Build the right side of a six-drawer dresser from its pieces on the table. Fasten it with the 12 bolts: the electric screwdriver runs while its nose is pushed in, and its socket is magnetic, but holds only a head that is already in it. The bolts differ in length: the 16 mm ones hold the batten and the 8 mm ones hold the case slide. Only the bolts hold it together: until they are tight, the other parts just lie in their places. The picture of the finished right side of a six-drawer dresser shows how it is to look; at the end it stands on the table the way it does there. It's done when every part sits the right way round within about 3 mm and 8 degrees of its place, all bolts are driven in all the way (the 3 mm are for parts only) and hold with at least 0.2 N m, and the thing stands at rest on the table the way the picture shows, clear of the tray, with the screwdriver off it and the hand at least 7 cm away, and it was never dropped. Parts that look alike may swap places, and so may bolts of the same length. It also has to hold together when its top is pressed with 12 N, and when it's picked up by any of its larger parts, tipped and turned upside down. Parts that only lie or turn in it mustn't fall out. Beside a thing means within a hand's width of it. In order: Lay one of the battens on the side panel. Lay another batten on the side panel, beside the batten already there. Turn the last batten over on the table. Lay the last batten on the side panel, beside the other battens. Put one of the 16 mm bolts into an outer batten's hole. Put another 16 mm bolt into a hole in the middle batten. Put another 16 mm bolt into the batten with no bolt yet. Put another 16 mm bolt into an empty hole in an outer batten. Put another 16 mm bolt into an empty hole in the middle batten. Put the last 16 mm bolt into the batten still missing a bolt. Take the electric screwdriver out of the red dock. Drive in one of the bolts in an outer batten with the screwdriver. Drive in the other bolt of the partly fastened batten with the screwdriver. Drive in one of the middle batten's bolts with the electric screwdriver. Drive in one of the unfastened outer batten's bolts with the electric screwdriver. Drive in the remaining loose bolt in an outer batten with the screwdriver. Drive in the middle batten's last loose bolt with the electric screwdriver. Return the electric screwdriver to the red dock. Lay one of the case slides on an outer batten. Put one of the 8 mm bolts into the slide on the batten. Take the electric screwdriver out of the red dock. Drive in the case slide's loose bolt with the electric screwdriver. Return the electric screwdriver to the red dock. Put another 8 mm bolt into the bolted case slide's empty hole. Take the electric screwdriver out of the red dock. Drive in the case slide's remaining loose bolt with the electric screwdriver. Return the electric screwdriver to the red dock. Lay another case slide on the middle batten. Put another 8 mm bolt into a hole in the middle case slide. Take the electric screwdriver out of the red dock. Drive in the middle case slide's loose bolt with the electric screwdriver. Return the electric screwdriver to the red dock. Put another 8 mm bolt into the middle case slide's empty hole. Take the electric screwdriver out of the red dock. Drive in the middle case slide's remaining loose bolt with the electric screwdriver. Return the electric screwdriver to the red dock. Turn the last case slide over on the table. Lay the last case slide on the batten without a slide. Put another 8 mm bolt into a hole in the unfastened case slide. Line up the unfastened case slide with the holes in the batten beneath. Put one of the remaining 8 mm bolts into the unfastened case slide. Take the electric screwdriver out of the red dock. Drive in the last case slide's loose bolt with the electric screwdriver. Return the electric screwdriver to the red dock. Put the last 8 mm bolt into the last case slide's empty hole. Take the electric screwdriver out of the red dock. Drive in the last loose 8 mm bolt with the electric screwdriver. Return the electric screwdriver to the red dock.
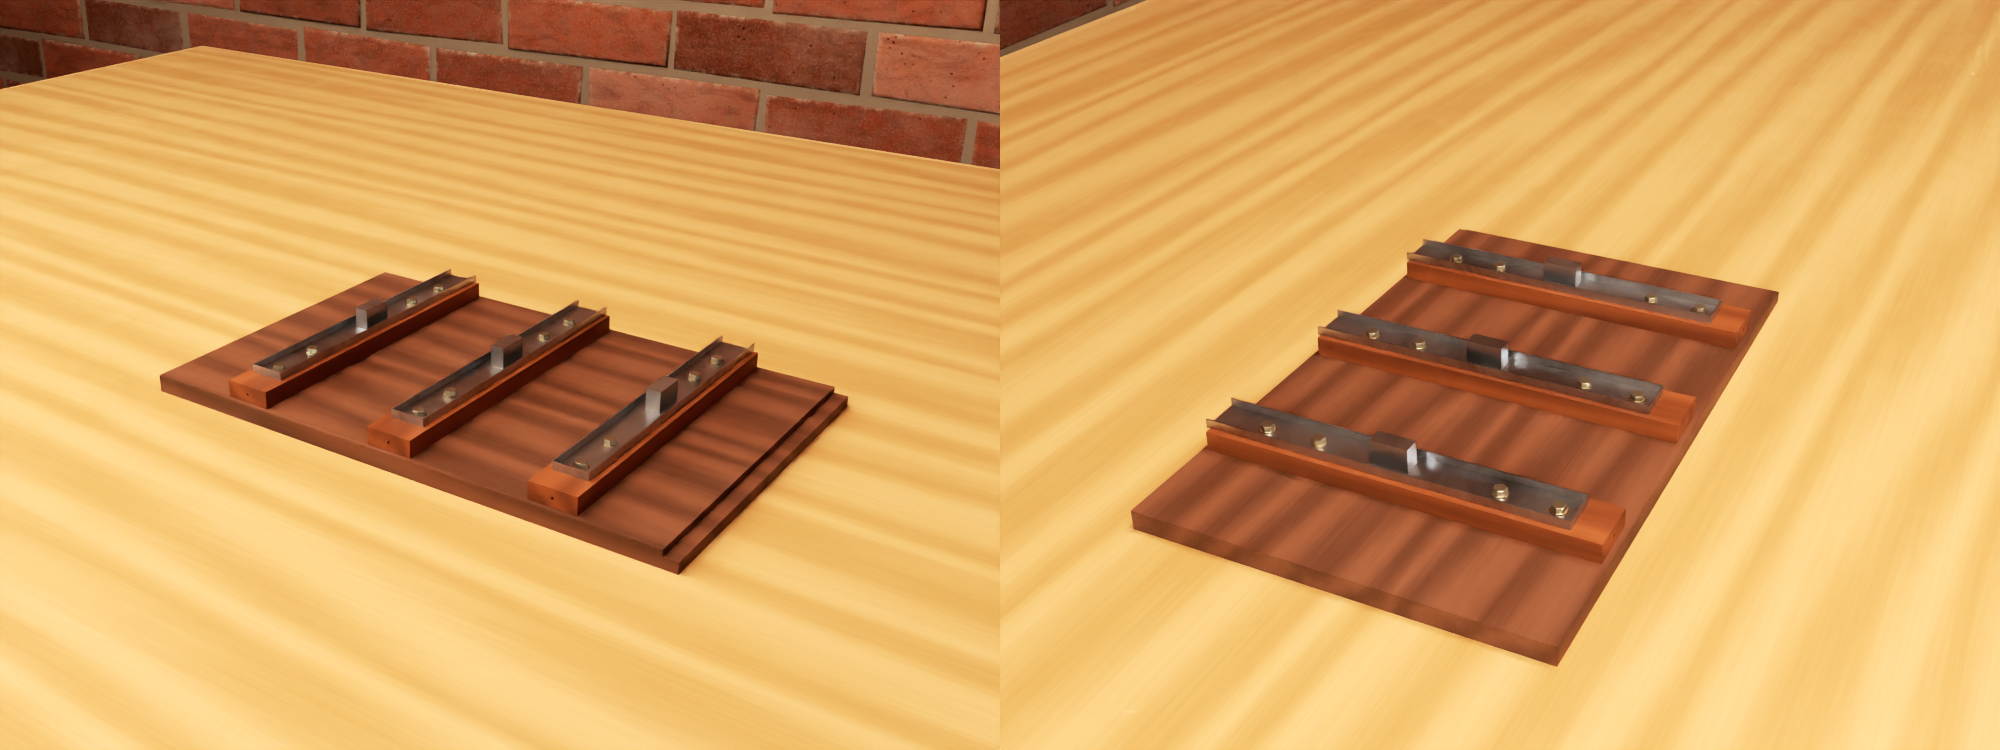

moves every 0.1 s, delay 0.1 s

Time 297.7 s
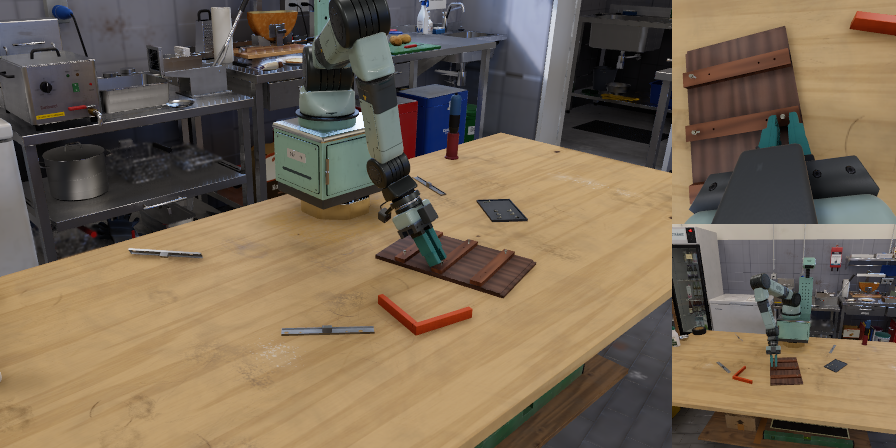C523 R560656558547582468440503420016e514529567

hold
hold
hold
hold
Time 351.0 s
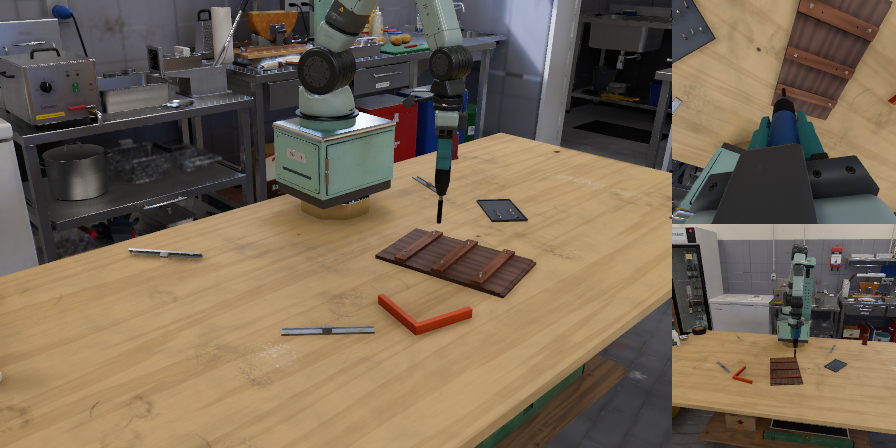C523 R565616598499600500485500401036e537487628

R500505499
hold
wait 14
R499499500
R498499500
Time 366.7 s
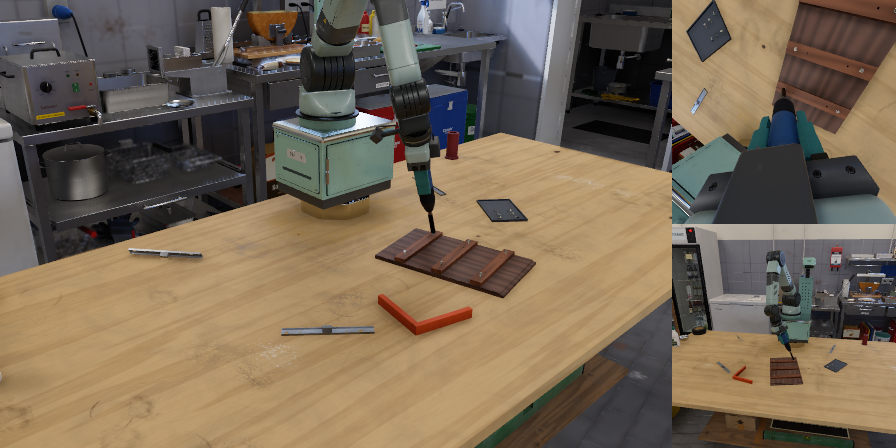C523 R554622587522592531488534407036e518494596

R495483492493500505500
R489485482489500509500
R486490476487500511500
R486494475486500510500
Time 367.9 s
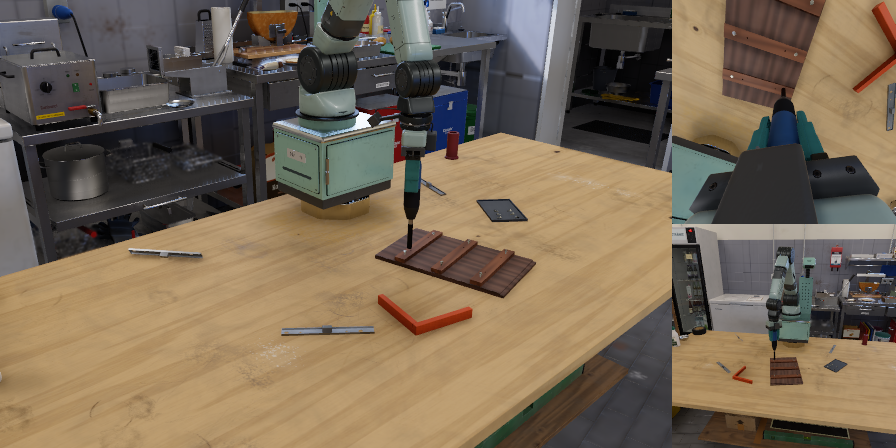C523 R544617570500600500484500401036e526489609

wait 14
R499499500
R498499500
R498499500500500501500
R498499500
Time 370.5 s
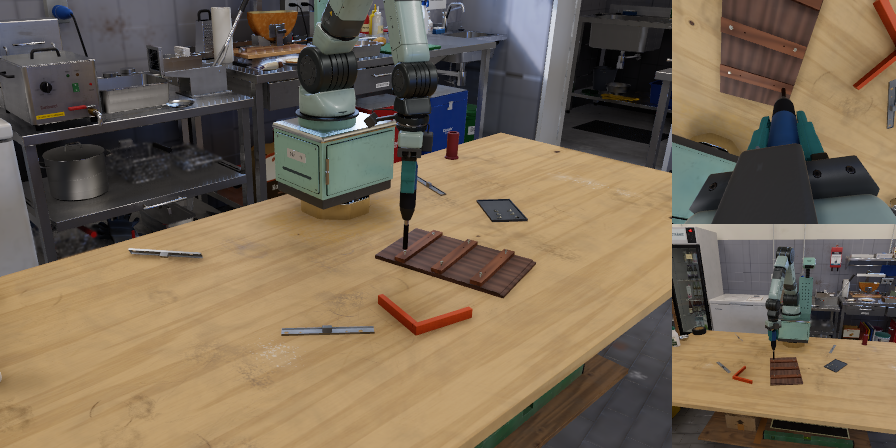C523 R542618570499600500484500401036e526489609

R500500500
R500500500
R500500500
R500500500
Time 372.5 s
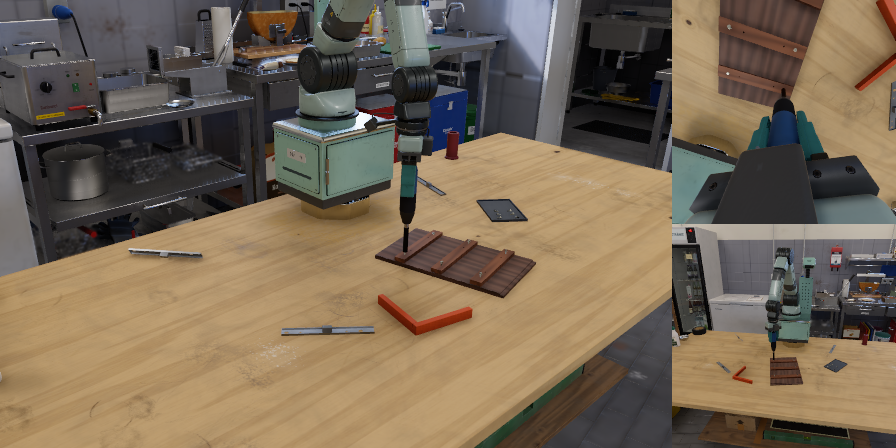C523 R542620570499600500484500401036e526490607

hold
hold
R500503500
hold
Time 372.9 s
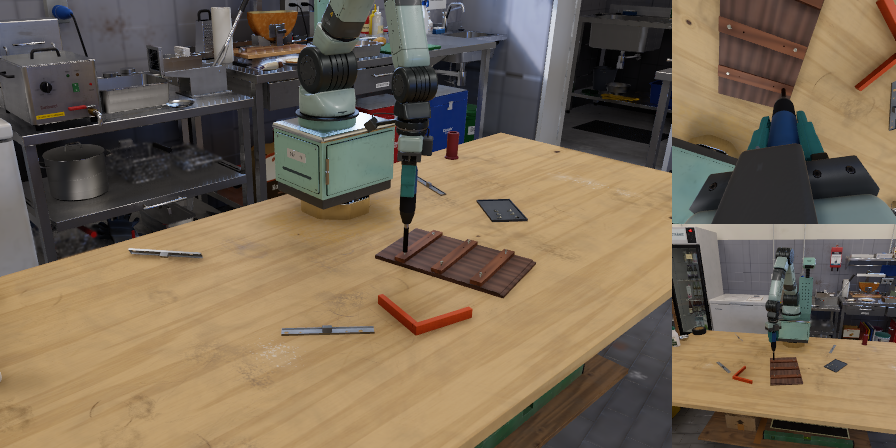C523 R542620570499600500484500401036e527491607

hold
hold
hold
R500503501
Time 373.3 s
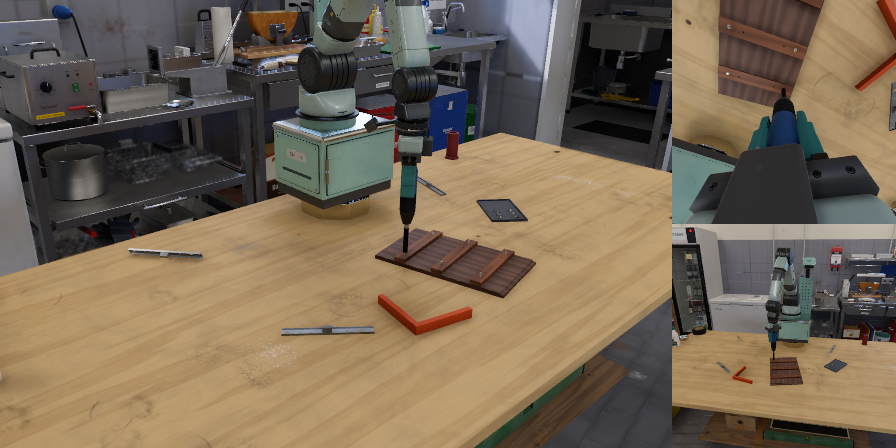C523 R542620570499600501484500401036e527491607

hold
hold
hold
hold
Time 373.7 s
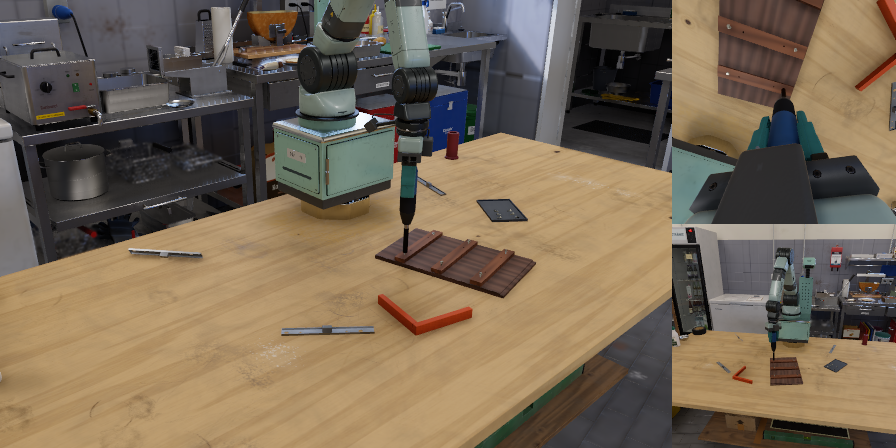C523 R542620570499600500484500401036e527491607

R500503500
hold
hold
hold
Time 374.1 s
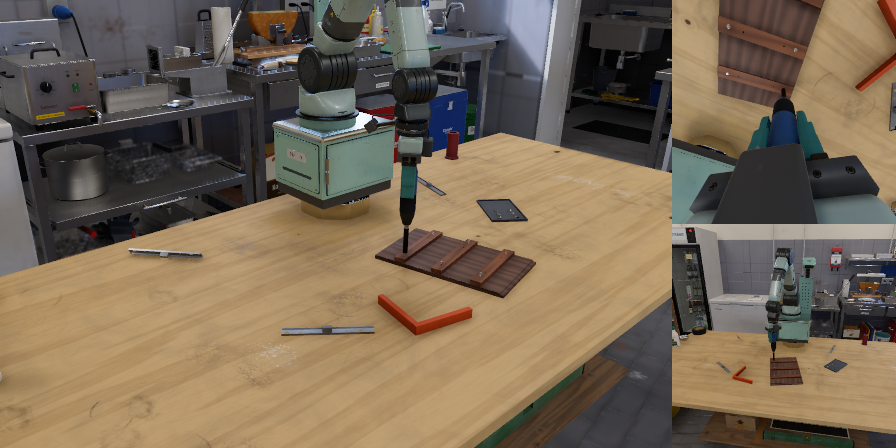C523 R542621570499600500484500401036e527491607

hold
hold
hold
R500503500
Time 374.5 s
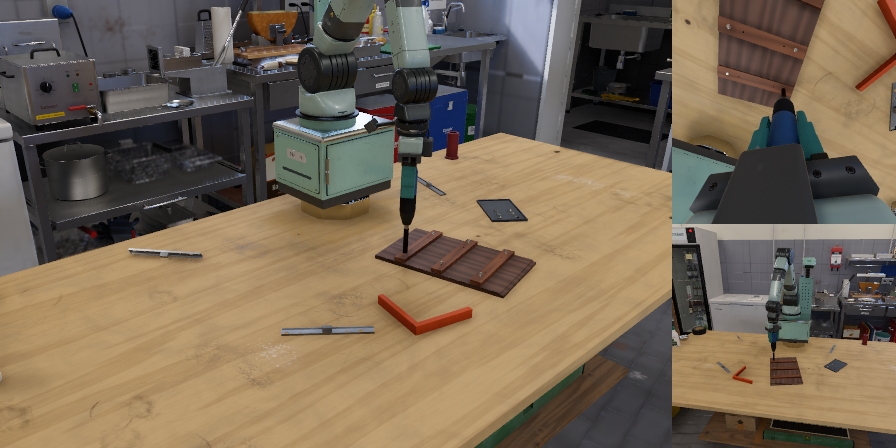C523 R542621570499600500484500401036e527491606

hold
hold
hold
hold
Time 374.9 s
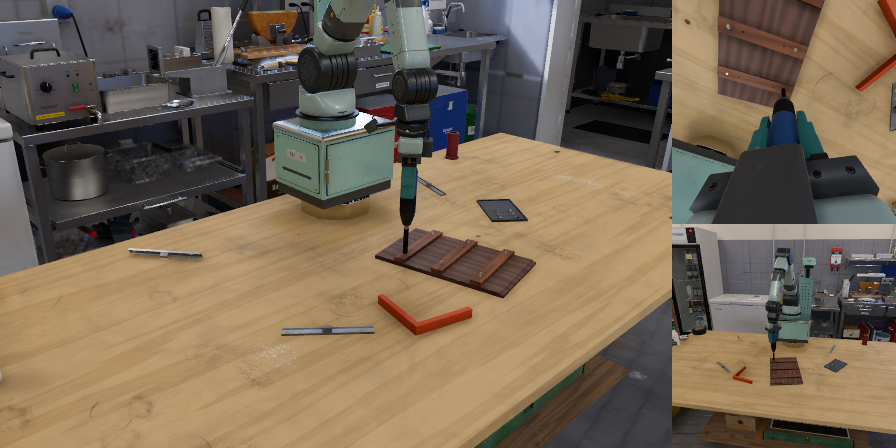C523 R542621570499600501484500401036e527491606

hold
hold
R500503501
hold
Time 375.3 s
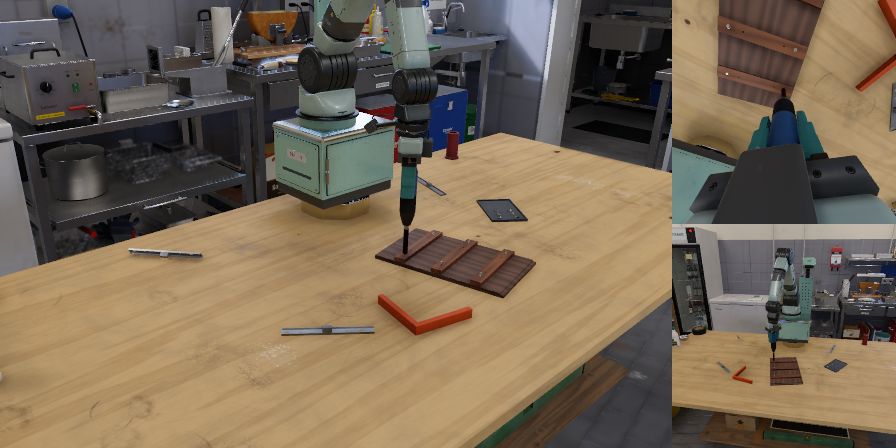C523 R542621570499600500484500401036e527491606

hold
hold
hold
hold
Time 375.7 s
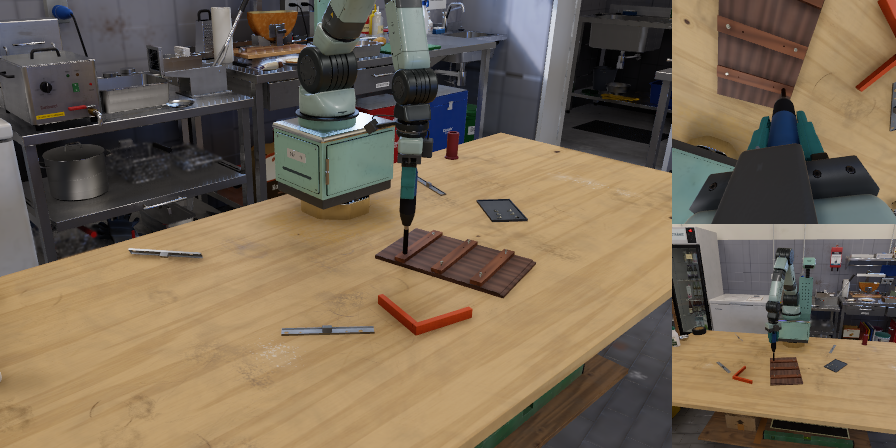C523 R542621570499600500484500401036e527491606

hold
R500503500
hold
hold
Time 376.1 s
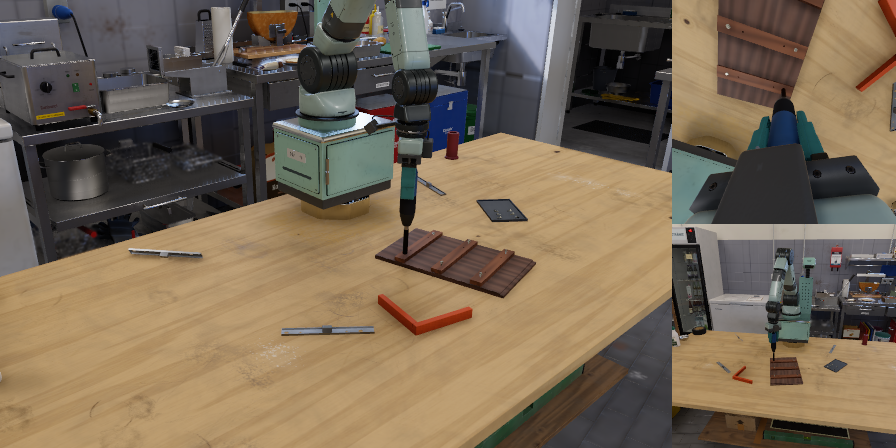C523 R542621570499600500484500401036e527491606

hold
hold
hold
hold
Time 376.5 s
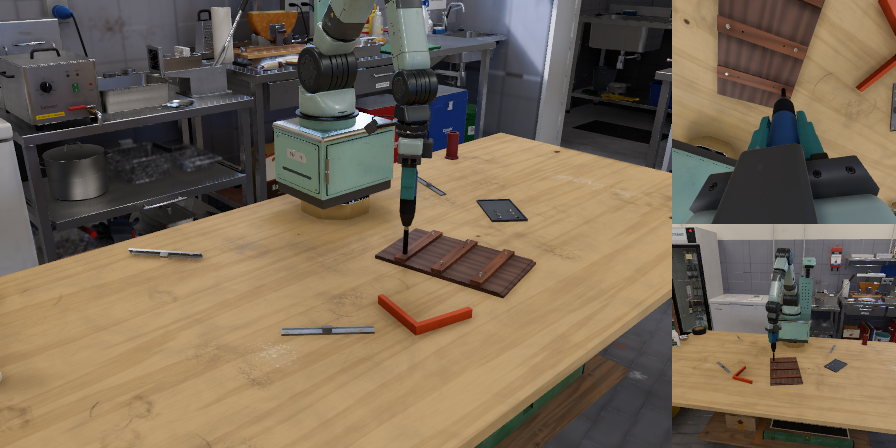C523 R542621570499600500484500401036e527491606

hold
R500503500
hold
hold
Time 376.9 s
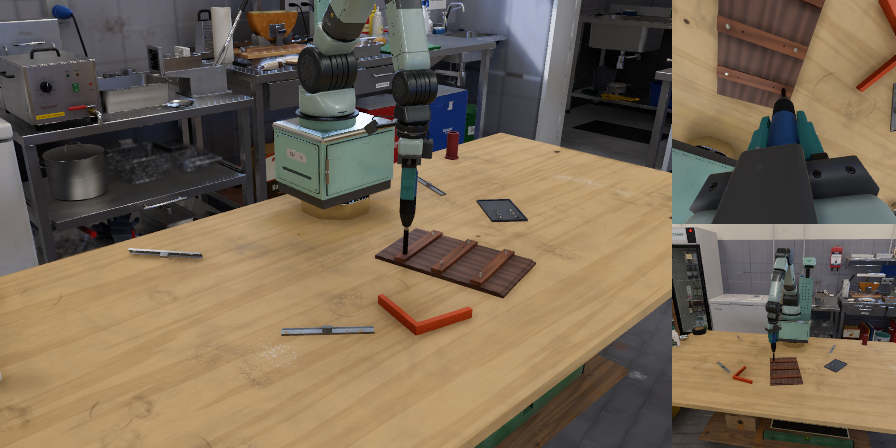C523 R542622570499600501484500401036e527491606

hold
hold
hold
hold
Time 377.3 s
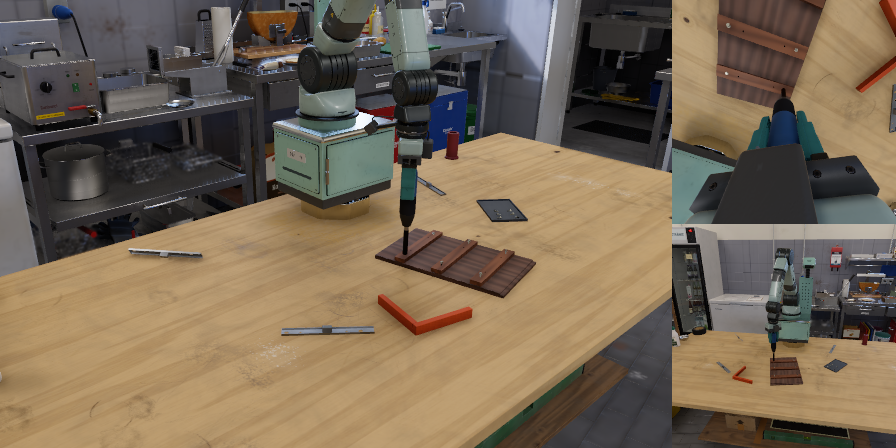C523 R542622570499600500485500401036e527491606

hold
R500503501
hold
hold
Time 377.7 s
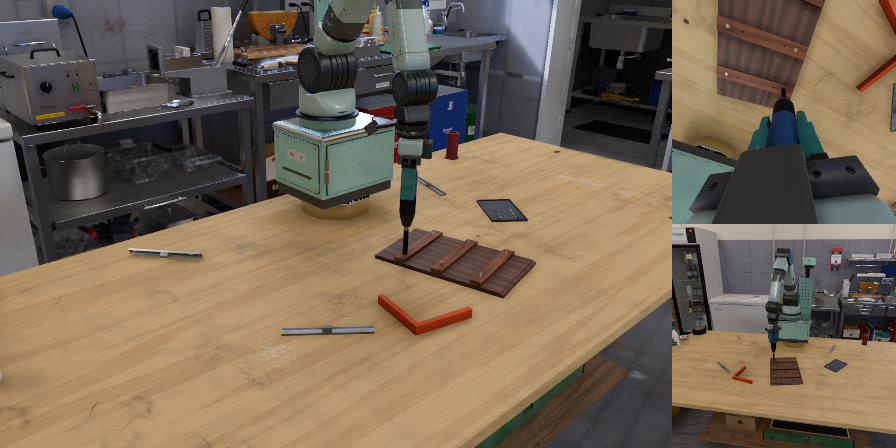C523 R542622570499600500484500401036e527491606

R500502500
hold
hold
hold
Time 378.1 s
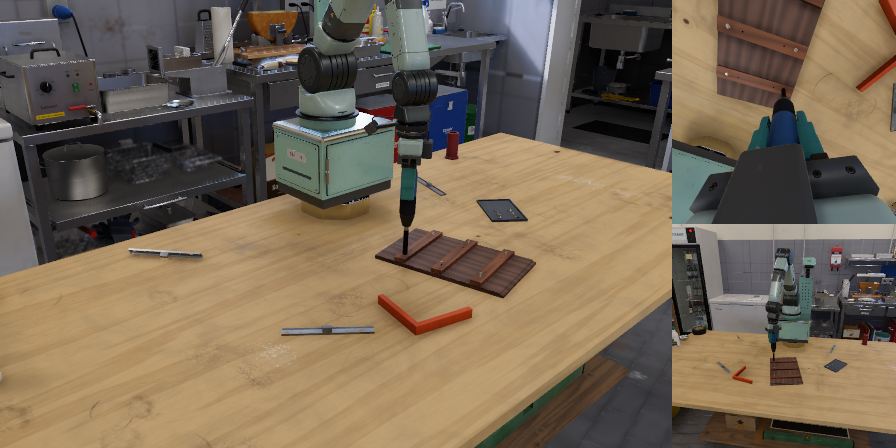C523 R542622570499600500484500401036e527491606

R500503500
hold
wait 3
Re473502482
R501502500500500501500
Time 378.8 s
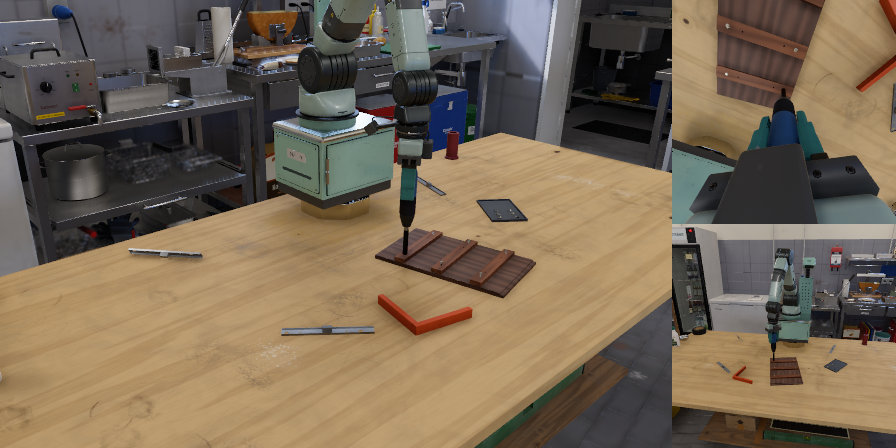C523 R543622570498600500484500401036e524491603

R503501498502500502500
R508500495505500505500
R514501490508500509500
R518503488510500512500
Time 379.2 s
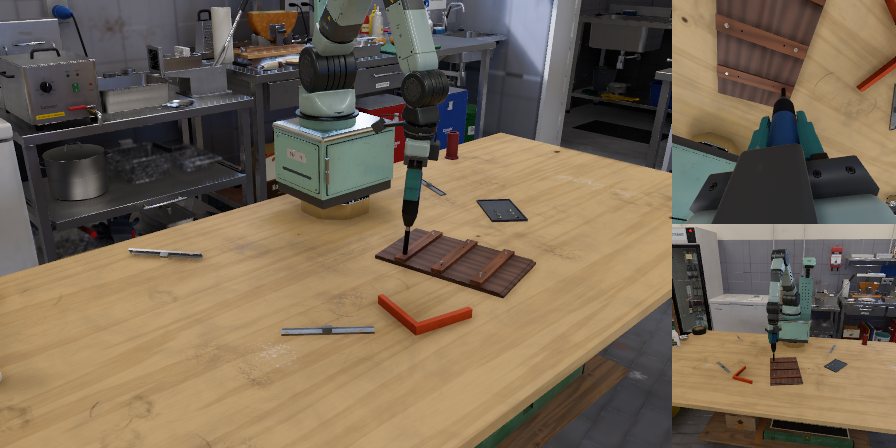C523 R546621568489599507484506401036e526495599

R519505486510500513500
R516505487509500511500
R513504490507500509500
R509502494505500506500
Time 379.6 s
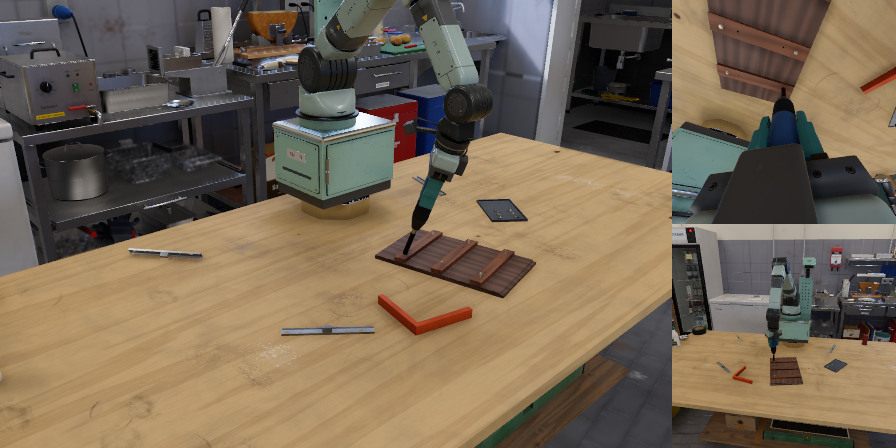C523 R553623563470593522482517403036e536507591

R504497497502500503500
R501495500
hold
hold
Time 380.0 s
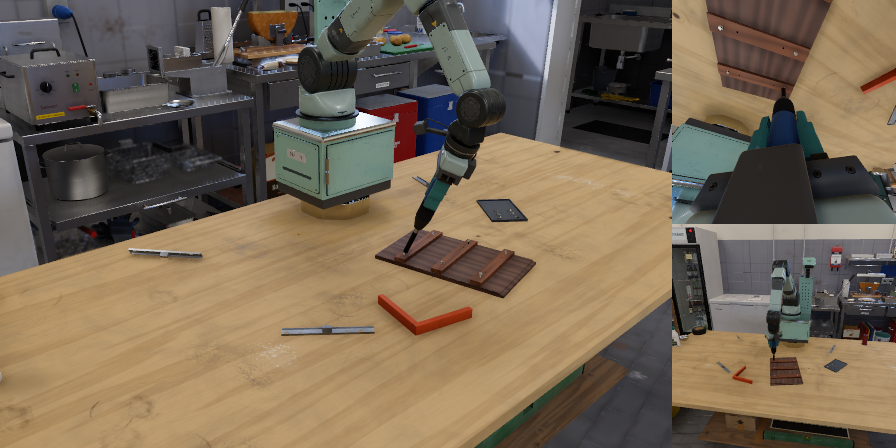C523 R554622562467592523481518403036e538508591

hold
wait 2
R500495500499500499500
R499489500497500496500
R503485498495500492500
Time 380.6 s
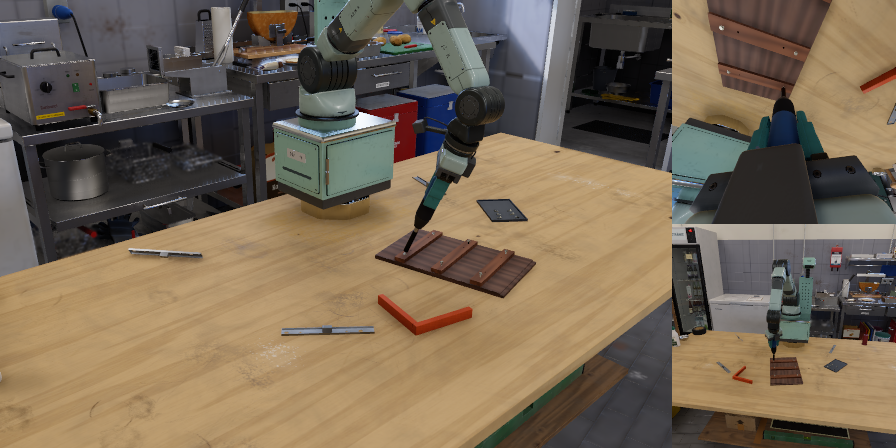C523 R553620562470593521482516403036e536506592

R510485494492500489500
R514488492490500487500
R514492491490501487500
R512496493491501488500
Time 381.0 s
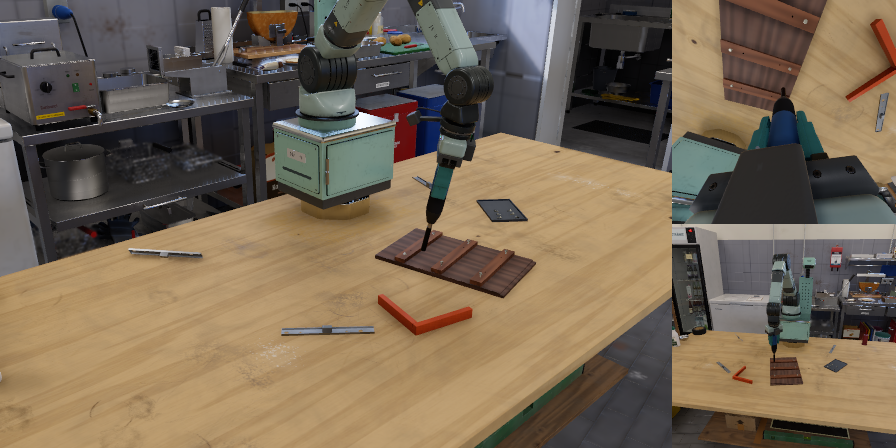C523 R558616559488599508484506402036e530498597

R510499494493500490500
R509501495495500493500
R508503496
R506503497499500499500
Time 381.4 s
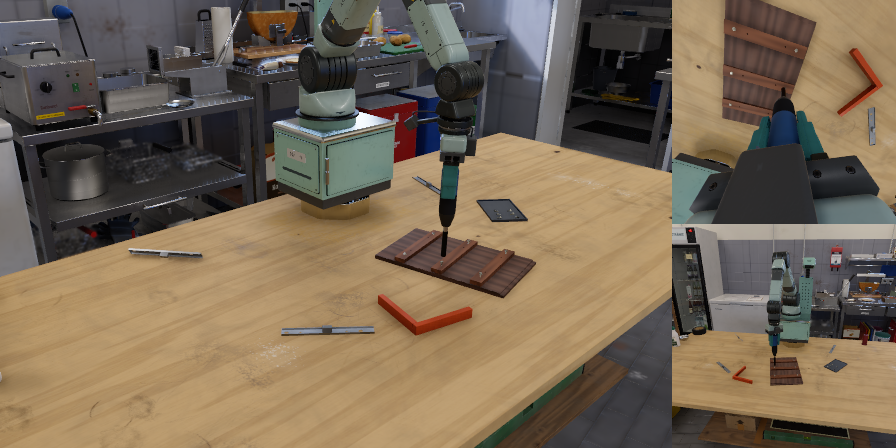C523 R562616557498600501484501401036e528496598

hold
hold
hold
hold
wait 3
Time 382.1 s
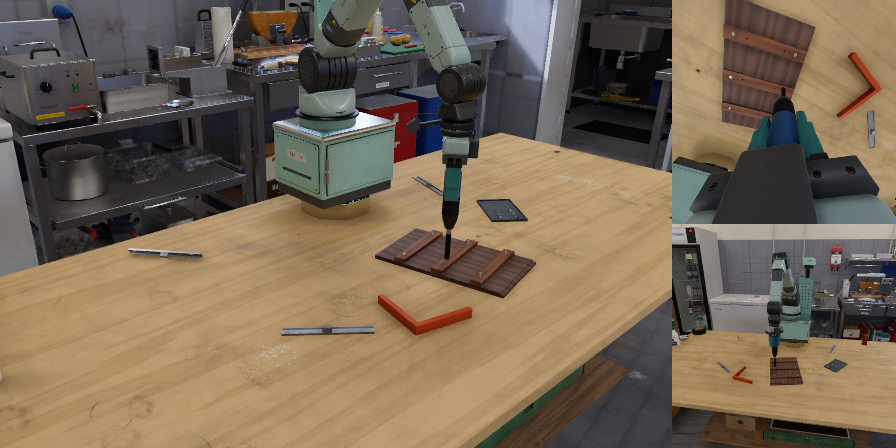C523 R563617557499600500484500401036e529497598

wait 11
R499499500
R498500500
R498500500
R498500500
R498500500
R498500500
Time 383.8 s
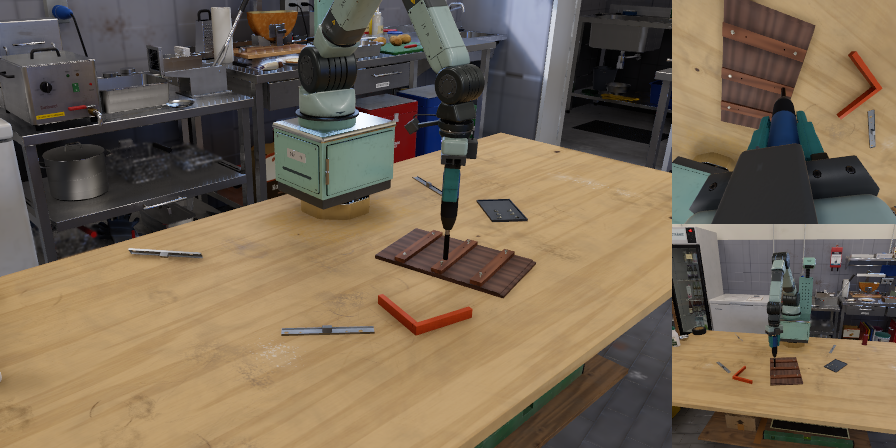C523 R562617557499600500484500401036e528497598

R498499500
R498499500500500501500
R498500500
R498500500
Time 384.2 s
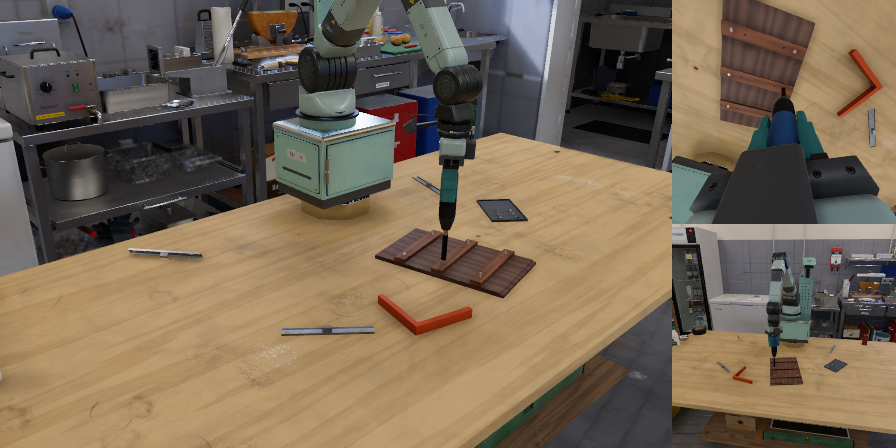C523 R562618557498600500484500401036e528497598

hold
R499500500
hold
R500500500
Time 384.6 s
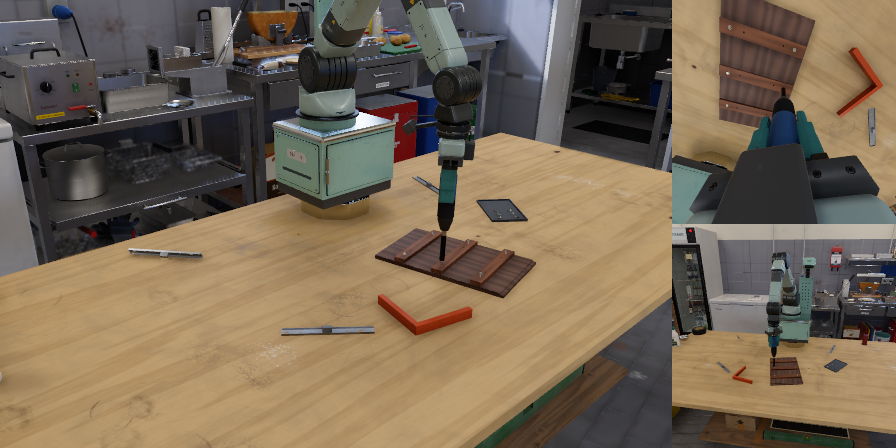C523 R561618557498600500484500401036e528497597

R500500500
R500500500
R500500500
R500500500
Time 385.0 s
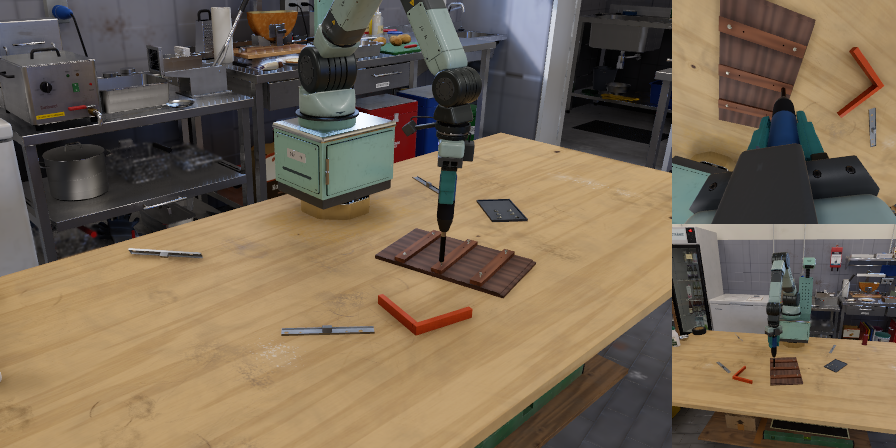C523 R561619557498600500484500401036e529498597

R500500500
hold
hold
hold
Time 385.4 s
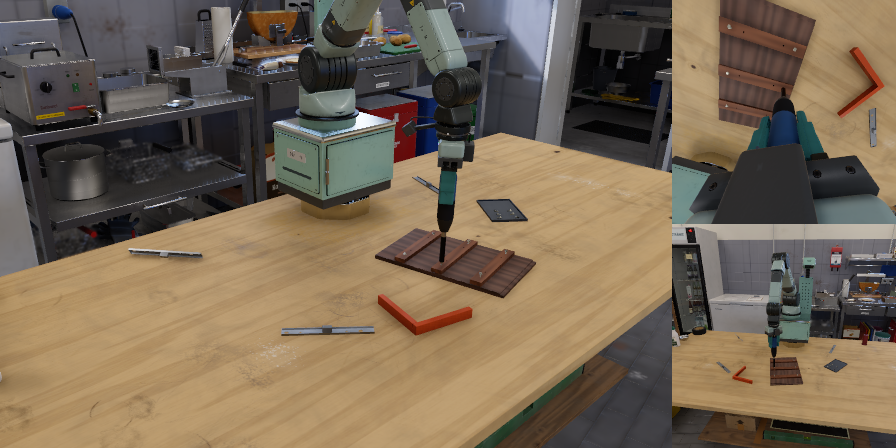C523 R561619557498600500484500401036e528498597

hold
hold
hold
hold
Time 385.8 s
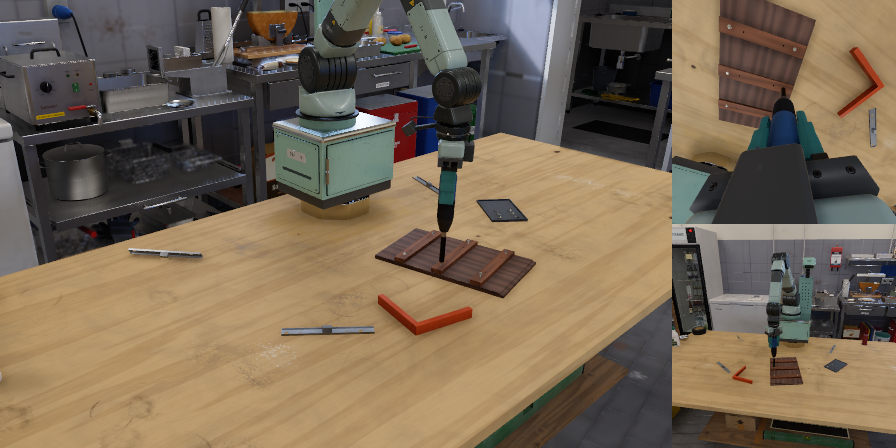C523 R561619557498600500484500401036e528498597

hold
R500501500
R500502500
R500503500
hold
